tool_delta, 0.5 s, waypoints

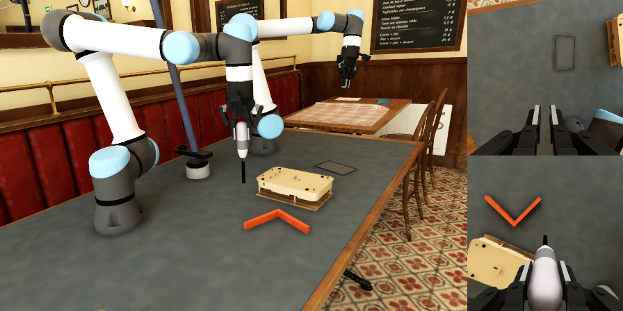R 10 231 917, -2 100 -1, -98 -1 19, 33. L 485 165 1425, -16 97 -20, -79 -25 -56, 11. Camera 1257, -2 32 95, 100 6 0

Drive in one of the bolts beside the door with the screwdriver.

R392468506501498500490 L500500500500500501500
